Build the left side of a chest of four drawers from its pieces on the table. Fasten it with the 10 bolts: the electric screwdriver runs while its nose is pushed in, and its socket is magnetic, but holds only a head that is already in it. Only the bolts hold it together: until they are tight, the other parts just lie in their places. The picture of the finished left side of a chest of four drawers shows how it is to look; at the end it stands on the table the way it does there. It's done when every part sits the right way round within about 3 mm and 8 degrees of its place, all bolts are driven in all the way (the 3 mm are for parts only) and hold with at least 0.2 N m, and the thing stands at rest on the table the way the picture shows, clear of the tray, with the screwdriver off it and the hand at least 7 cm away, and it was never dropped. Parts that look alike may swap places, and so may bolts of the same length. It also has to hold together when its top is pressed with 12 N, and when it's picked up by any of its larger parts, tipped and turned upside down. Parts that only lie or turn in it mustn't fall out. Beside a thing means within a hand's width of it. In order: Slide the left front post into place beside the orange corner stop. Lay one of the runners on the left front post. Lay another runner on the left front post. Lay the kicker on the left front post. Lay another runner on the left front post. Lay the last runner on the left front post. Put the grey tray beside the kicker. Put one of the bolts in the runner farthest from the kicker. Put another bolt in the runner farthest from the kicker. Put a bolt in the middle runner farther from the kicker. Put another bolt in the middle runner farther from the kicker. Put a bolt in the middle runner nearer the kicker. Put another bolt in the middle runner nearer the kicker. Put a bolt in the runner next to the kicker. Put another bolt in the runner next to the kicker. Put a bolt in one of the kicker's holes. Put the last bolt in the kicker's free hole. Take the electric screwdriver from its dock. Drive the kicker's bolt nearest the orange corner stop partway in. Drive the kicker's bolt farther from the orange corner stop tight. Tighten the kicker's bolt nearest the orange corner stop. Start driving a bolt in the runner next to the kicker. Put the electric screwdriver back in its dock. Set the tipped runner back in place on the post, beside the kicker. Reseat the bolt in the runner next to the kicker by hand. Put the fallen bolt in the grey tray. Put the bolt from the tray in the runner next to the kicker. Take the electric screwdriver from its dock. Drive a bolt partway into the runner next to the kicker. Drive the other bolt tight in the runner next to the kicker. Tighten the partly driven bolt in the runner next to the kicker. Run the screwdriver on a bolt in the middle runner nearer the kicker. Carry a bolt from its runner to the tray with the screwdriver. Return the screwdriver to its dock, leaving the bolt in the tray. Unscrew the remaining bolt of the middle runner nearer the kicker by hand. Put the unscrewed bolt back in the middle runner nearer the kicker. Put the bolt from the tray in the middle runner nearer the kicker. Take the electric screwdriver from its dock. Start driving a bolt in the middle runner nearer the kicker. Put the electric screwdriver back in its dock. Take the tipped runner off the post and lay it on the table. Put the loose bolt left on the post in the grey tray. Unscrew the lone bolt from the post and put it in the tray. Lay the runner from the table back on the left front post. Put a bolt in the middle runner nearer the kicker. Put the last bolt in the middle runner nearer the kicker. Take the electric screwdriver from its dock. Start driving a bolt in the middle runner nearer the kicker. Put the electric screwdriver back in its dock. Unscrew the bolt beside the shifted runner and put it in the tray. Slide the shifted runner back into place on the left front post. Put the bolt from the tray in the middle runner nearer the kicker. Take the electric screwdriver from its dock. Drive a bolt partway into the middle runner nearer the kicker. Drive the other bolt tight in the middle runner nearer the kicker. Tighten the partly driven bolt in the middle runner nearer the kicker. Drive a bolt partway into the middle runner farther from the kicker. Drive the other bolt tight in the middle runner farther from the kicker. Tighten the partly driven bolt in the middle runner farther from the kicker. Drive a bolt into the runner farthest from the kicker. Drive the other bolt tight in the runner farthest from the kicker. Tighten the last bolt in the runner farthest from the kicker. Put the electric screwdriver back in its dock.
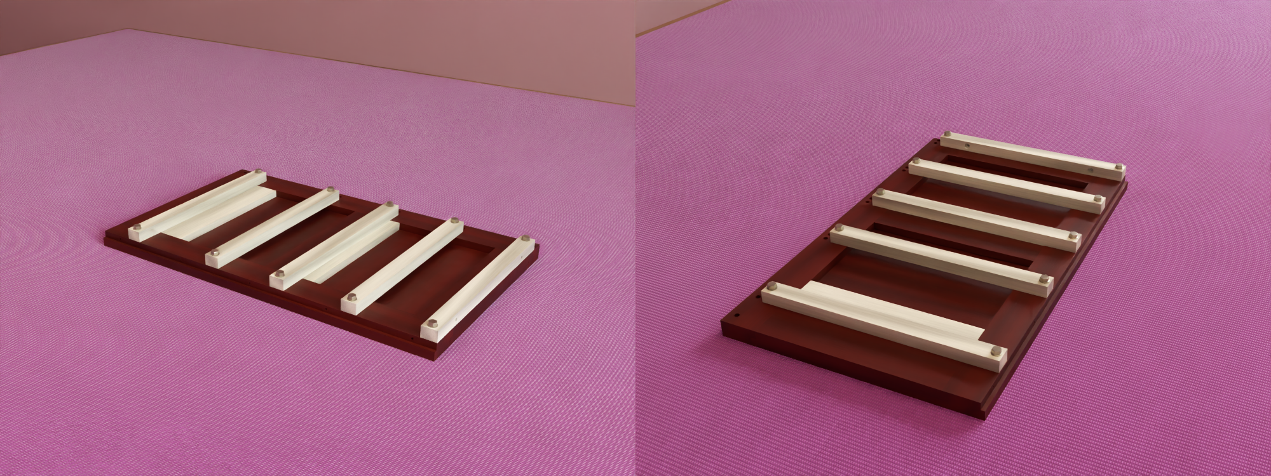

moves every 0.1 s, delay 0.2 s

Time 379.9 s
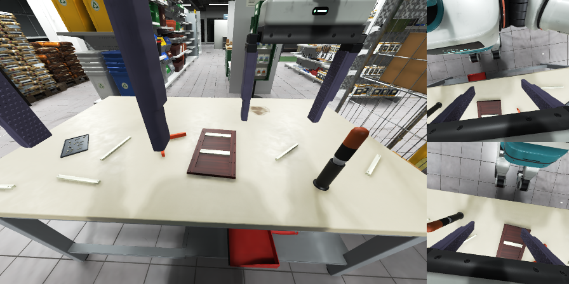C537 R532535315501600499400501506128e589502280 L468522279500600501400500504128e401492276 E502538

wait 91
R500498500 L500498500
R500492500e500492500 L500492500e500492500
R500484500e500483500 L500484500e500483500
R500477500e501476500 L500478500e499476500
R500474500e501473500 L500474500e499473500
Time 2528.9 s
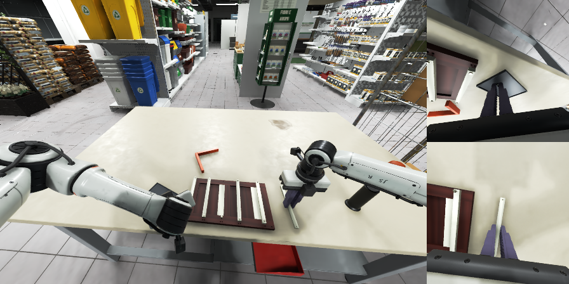C538 R571632320499600501600501493012e620554264 L458629320466576555416501446006e409551296 E504538

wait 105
R501501499
R501500499500500500518 L500500500500500500515
L500500500500500500507
R500500500
hold
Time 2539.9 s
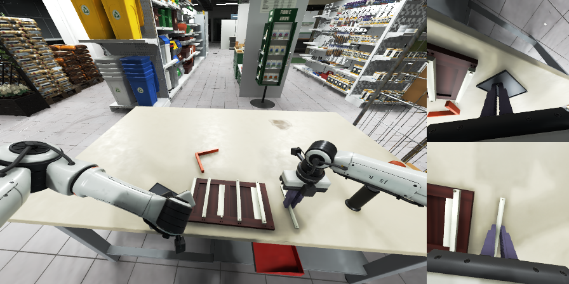C538 R571632319499600501600501493012e621553263 L458629320466576555416501446006e409551296 E504538

hold
hold
hold
R499492500 L501493500
R499483501500499500479 L502485500500501500500
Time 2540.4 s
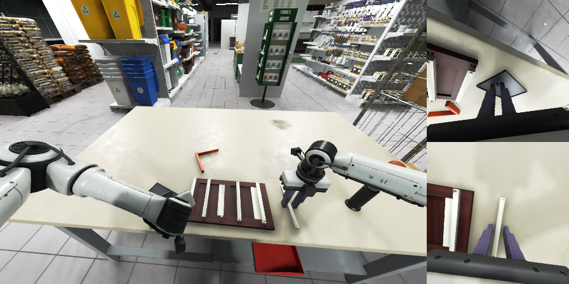C538 R571632319499600501600501493030e620553264 L458629320466576555416501446013e409551296 E504538

R497480501501495502500 L505482498497504501500
R494483501501491505500 L509485496494507503500
R491490501502488507500 L515490496491510504500
R490495502502485508500 L518496495489513504500
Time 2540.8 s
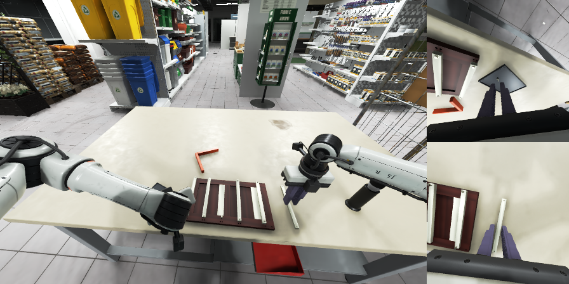C538 R570625320497600502600503498010e621552263 L460623319468577554413499450013e409548296 E504538

R489498501502484508500 L519499495489514504500
R488498501503484509500 L519500494489514504500
R489499501504483509500 L519500494489514504500
R490499501505483509500 L519500495489514503500
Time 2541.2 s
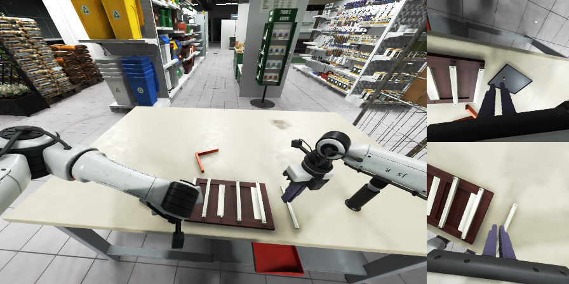C538 R566623320485599503597514520007e623551261 L467621317472584548406487469013e412544298 E504538

R489498501505484509500 L518500495490515503500
R488498501505484508500 L518499495490515503500
R489499501506484508500 L519499494490515502500
R489499501506485509500 L519499494490515501500
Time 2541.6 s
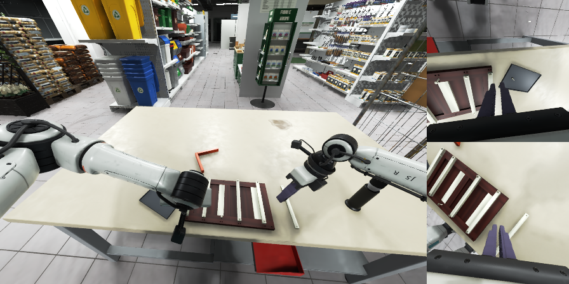C538 R561622320471596504586524545007e624552258 L475621314477589539403478493013e416541300 E504538

R489498501507485509500 L518499494491516501500
R489499501508485508500 L519499495491516501500
R489499502508485508500 L519499495491516501500
R489500501508485508500 L519499494491516500500
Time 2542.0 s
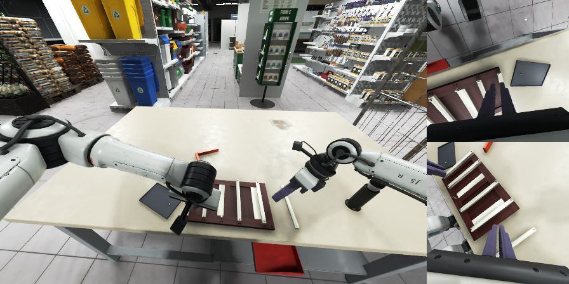C538 R556622321458591505569529566007e625554256 L482620312484594530405477519013e420540301 E504538

R489499501509485508500 L519499494491516500500
R490499501510486508500 L519499494492516499500
R490499501510487508500 L519499494492516499500
R489500501510487508500 L519499494492517499500
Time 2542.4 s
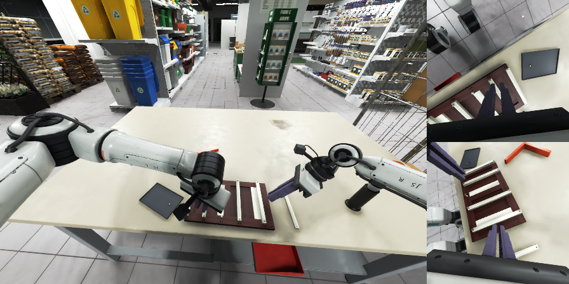C538 R552621321446584505549526583007e626557254 L490619309489597521413481545013e424539302 E504538

R489500501511487508500 L519498494492517498500
R489499501512487508500 L518498494493516498500
R490500501512487508500 L518499494493517497500
R490500501511488508500 L518499494493517497500
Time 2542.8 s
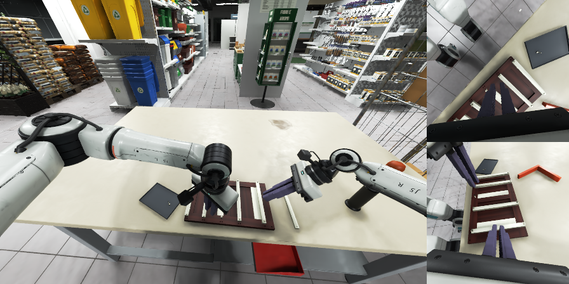C538 R547621322435576506528516595007e626560252 L498618307496599511427490567013e428540302 E504538

R491503501509490507500 L515502495494514498500
R494506501507493505500 L512505496496510498500
R497509500504496502500e499503501 L507508498498506499500
R499511500 L503511499
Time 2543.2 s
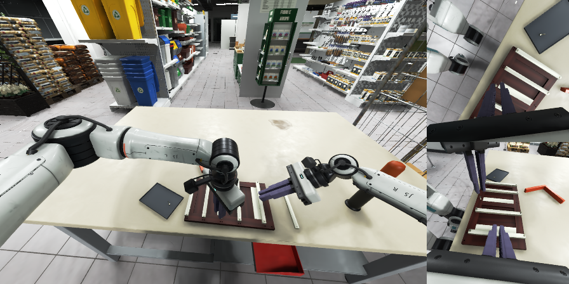C538 R543622322426567506511504599007e625564251 L505618305500600501444499583013e431541303 E504538

R499509500 L501509500
R499505500500500500500 L500505500
R501506499500500500500 L499503500
R501507499 L500503500
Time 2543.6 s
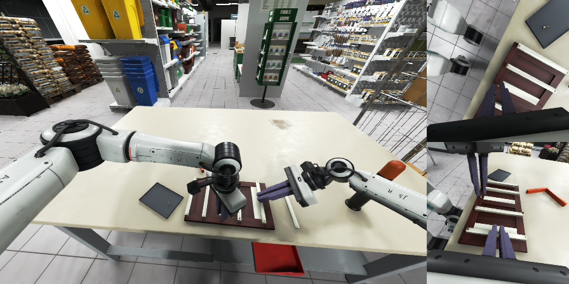C539 R549626327425566505508501600007e631567257 L512623308501600501446500584013e439545306 E504538

hold
hold
L500500501
hold
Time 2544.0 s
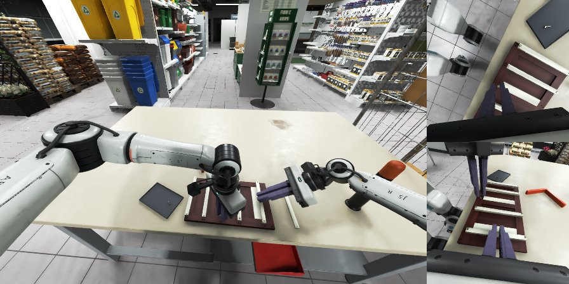C539 R549626327425565506508500600007e631567257 L512624308501600501446500584013e440546306 E504538

hold
hold
hold
hold
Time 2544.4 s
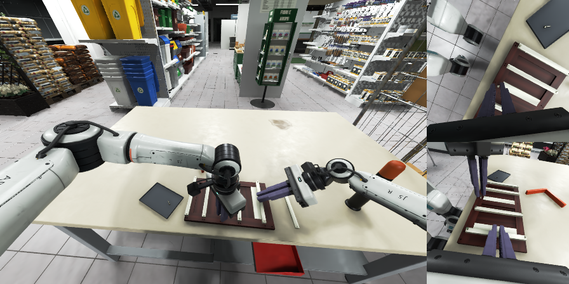C539 R549626327424565506508500600007e631567257 L512624308501600501446500584013e440546306 E504538

hold
hold
hold
hold
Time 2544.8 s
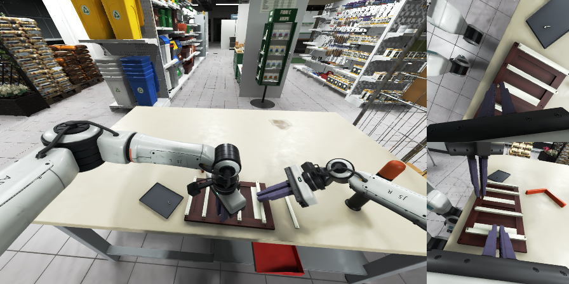C539 R549626327424565506508500600007e631567257 L512624308501600501446500584013e440546306 E504538

hold
hold
hold
hold
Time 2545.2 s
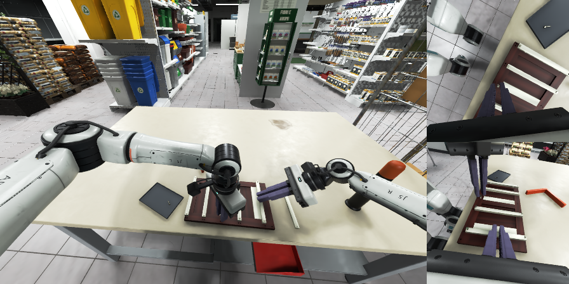C539 R549626327424565506508500600007e631567257 L512624308501600501446500584013e440546306 E504538

hold
hold
hold
hold
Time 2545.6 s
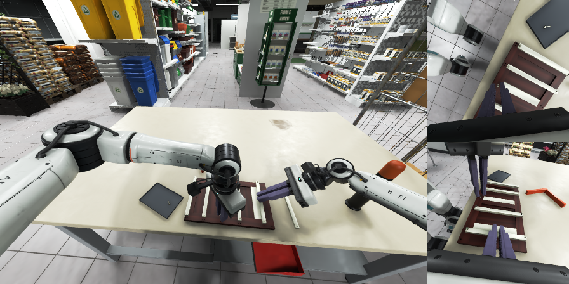C539 R549626327424565506508500600007e631567257 L512624308501600501446500584013e440546306 E504538

hold
hold
hold
hold
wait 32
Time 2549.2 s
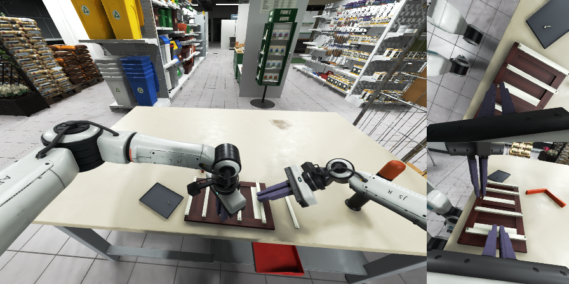C539 R549626327424565506508500600007e631567257 L512624308501600501446500584013e440546306 E504538

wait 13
L500501501
L500503501
L500505501
L500505500
L500505500
L500504501
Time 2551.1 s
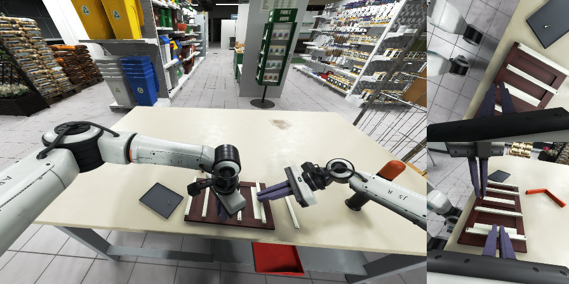C539 R549626327424565506508500600007e631567257 L512625309501600501446500584013e440546306 E504538

L500503501
hold
L500502500
L500501500499500500487
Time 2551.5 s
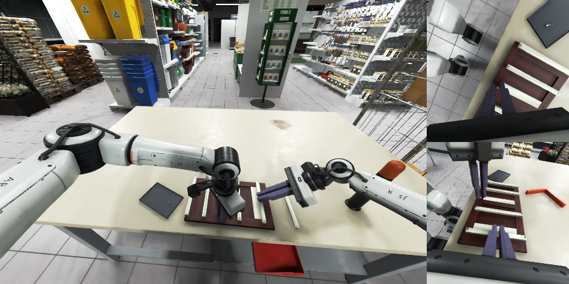C539 R549626327424565506508500600007e631567257 L512627309501600501446500584013e440547306 E504538

hold
hold
hold
hold
